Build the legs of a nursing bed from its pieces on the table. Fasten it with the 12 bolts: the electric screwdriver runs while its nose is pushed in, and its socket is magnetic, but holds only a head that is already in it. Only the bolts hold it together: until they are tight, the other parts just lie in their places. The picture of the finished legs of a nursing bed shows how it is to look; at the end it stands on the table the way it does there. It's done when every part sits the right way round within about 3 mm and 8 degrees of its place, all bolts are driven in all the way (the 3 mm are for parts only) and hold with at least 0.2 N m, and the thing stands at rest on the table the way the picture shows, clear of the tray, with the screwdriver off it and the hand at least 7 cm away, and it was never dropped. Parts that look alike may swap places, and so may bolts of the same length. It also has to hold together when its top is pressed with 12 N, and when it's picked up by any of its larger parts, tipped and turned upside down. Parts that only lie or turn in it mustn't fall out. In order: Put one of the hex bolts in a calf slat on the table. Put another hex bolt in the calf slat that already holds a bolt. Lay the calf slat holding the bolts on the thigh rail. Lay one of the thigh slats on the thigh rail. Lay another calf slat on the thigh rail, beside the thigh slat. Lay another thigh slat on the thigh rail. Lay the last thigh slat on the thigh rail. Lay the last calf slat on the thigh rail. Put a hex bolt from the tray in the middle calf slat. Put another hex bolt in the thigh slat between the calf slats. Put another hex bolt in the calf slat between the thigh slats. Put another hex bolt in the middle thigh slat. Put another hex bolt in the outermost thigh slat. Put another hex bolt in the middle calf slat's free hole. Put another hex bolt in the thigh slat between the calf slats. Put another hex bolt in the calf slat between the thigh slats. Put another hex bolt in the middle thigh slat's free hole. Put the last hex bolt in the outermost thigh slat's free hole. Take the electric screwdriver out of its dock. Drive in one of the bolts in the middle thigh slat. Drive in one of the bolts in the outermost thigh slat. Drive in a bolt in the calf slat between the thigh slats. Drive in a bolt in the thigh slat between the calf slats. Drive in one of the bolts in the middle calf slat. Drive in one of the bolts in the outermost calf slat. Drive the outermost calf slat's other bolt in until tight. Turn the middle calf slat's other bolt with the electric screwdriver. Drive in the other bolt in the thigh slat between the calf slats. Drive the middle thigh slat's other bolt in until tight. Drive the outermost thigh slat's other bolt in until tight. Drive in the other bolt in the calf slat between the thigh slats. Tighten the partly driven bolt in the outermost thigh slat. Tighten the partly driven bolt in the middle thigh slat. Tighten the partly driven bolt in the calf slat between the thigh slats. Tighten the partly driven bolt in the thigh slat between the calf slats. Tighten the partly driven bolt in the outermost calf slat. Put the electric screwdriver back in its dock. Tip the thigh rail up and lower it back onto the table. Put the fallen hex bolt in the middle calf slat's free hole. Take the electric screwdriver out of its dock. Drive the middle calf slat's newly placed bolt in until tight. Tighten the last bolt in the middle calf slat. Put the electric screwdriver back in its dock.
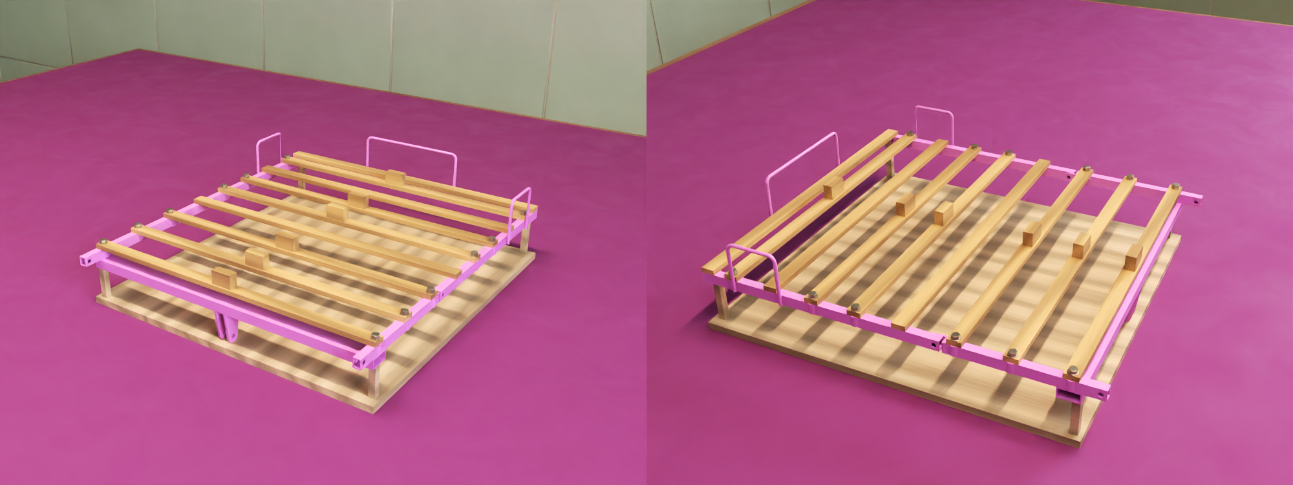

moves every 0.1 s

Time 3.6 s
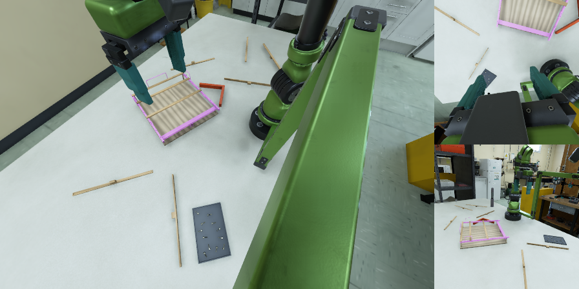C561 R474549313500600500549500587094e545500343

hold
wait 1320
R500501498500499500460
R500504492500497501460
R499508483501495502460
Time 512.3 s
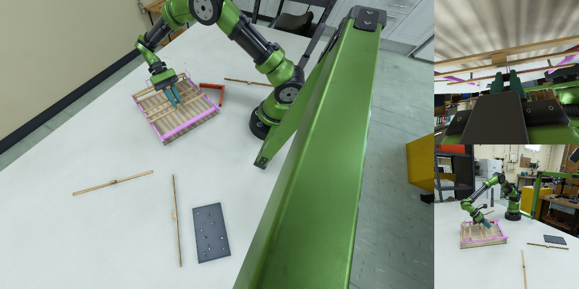C561 R460615361541574447579500561017e496532364

R500506500499500499500
R500504500
R500502500500500500515
R501501500500500500513
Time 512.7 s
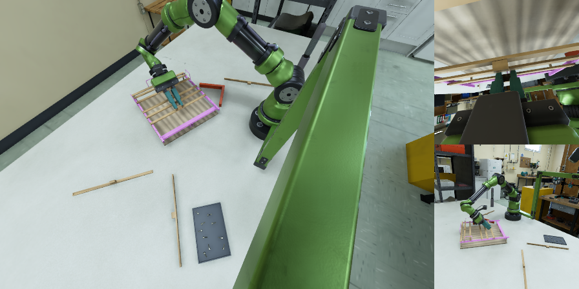C561 R460617361542573446579500561017e495534364

hold
hold
hold
hold
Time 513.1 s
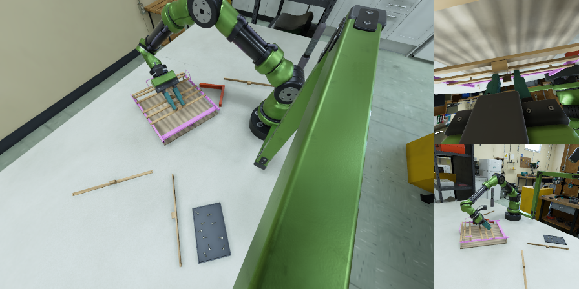C561 R460617361542573446579500561030e495534364

hold
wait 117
R498497502
R494493504500500501492
R486487502503496503500
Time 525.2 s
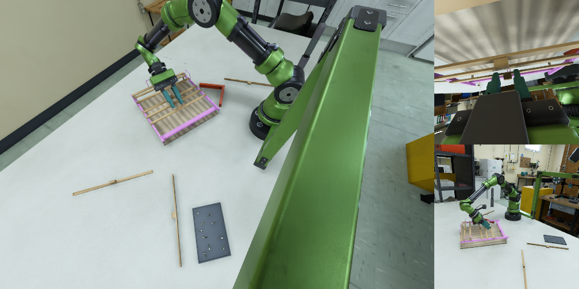C561 R458615362541574447579500562030e495534364

R478483495505491505500
R470485484508486508500
R466491474511482511500
R465495468511480513500
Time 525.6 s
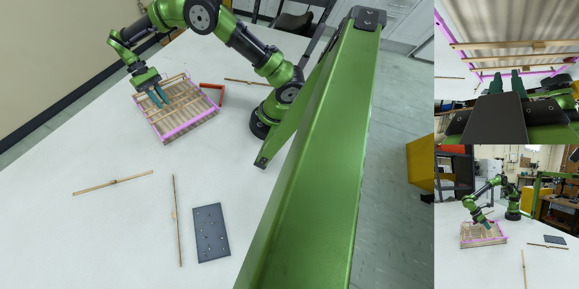C561 R445610354541585466563501578022e493534358

R467497467510480513500
R468499464509481514500
R467500460508480515500
R467500457507480516500
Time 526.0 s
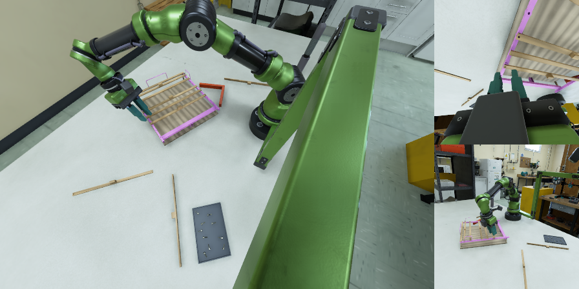C561 R433609341531594486541500591022e491537345

R468500456505480516500
R471501455504481516500
R475503453503481516500
R477504450502481516500
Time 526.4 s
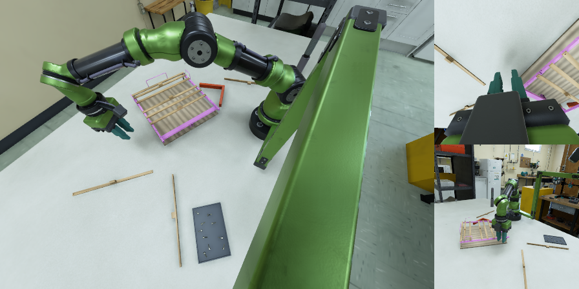C561 R420610319508600499509500600022e491539334

R478505448501482516500
R481507449500483515500
R484509452498484514500
R486511453497484513500
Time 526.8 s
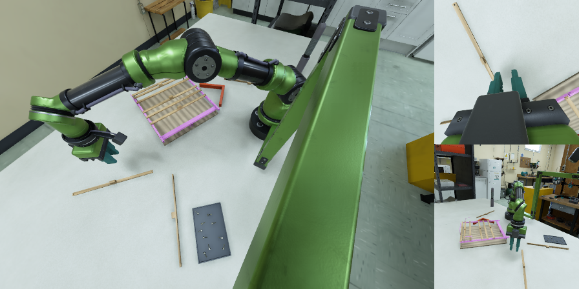C561 R413613300489599499487500599022e492542325

R487514454498485513500
R491518463498488510500
R494521476498493506500
R496519489499497503500
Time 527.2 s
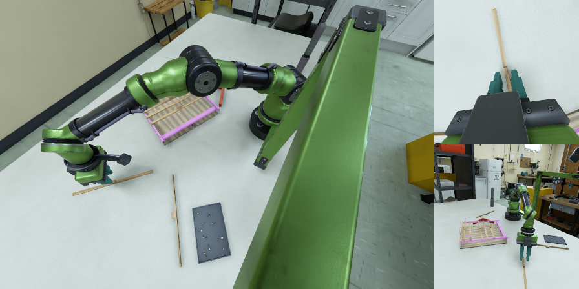C561 R409621284476597493470500595022e492546319

R498513496
R499506500
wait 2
R500500501
hold
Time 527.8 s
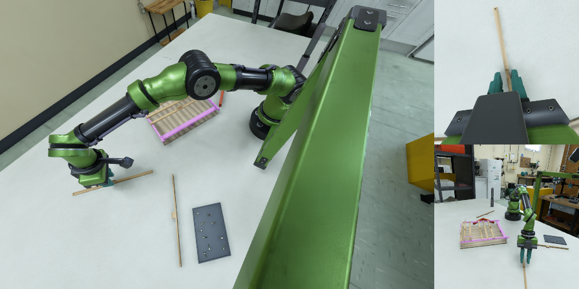C561 R408623283475597493469499595022e491548319

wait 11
R500501500
R499502500
R498505500
R498507500
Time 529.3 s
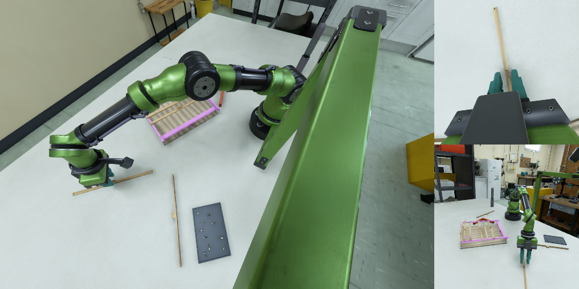C561 R408624283475597493469499595022e491549318

R498509499499499500500
R497509499
R497508500
R499505500
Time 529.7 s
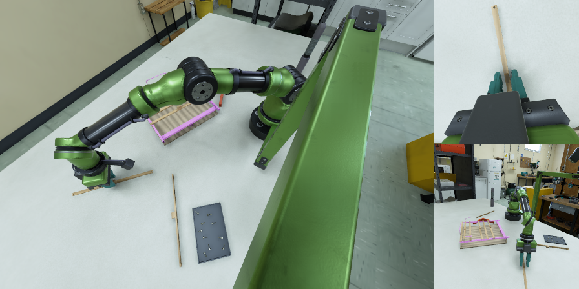C561 R407628283475597492469500595022e490552319

R500503499
hold
hold
R500500500500500500478
hold
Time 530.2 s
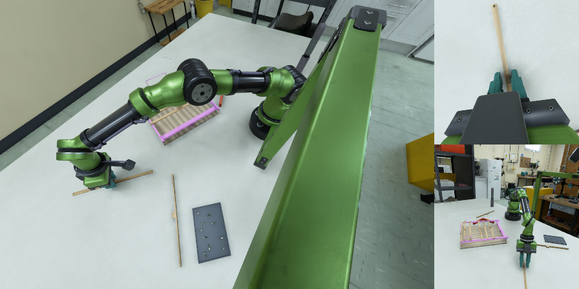C561 R407629283475597492469500595022e490552318

hold
hold
hold
hold
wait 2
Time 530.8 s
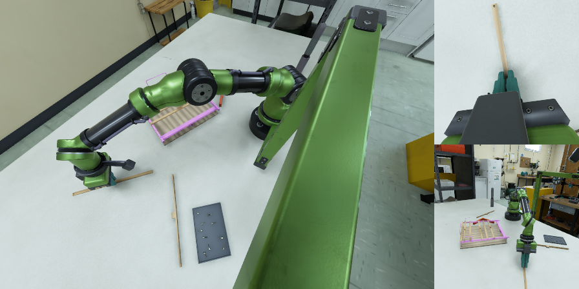C561 R407629283475597492469500595007e490552318

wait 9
R500496501
R502491502
R508483507500499500500
R516477515500498500500
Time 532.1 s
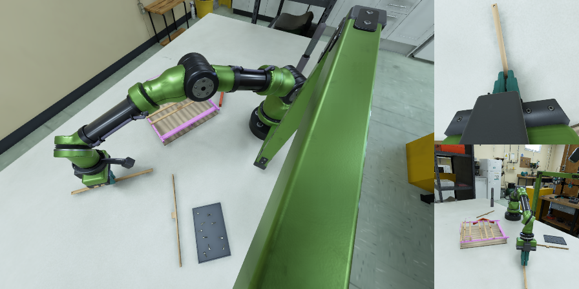C561 R408625284475596491468500595007e491548320

R525474523500497500500
R532477530500495499500
R536480533500494499500
R537482536501494499500
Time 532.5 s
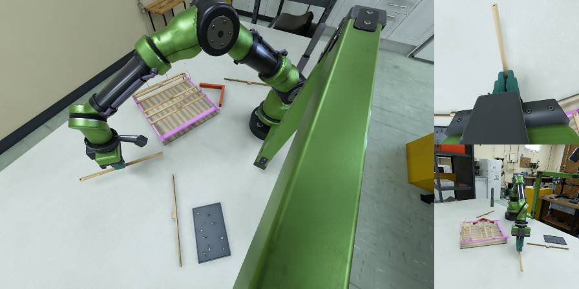C561 R419616294475596490463500593007e500527329

R539484536501494499500
R540487536500495499500
R540489536500495499500
R539489537500494499500
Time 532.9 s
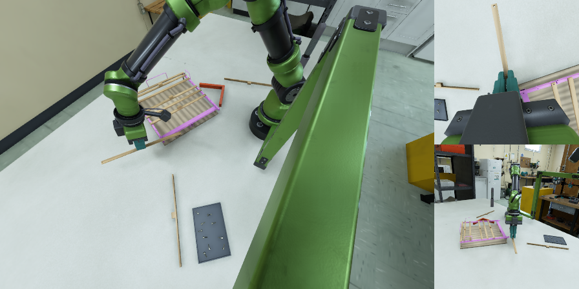C561 R435610309476596488455500590007e514513340

R539490537500494499500
R540491537501494500500
R541494537501494500500
R540496536500494499500
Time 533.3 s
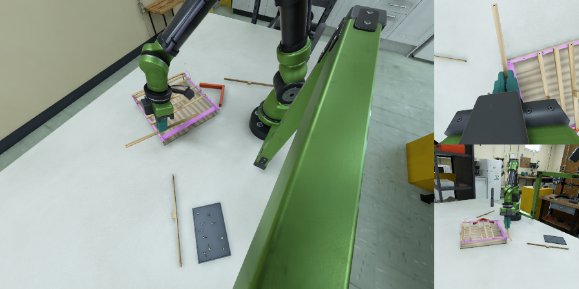C561 R454605327477596486447499585007e529504348

R538499535500494499500
R537503533500494499500
R530510527500495499500
R520516518500497499500
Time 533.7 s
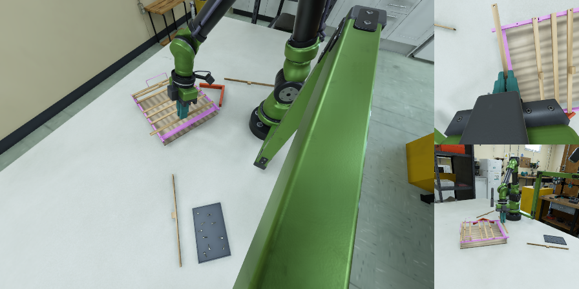C561 R468606339479596484441500580007e541501350

R511518510
R504515505500499500500
R501510502
hold
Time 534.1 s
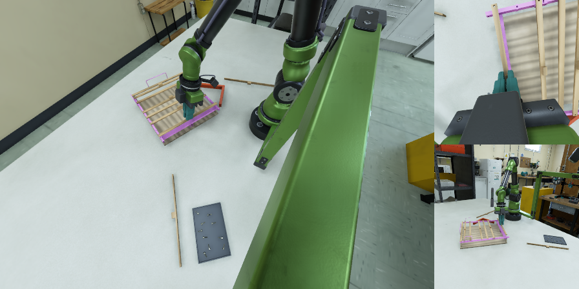C561 R472613343480596483439501579007e538502352

hold
hold
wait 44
R499502500
R499504500
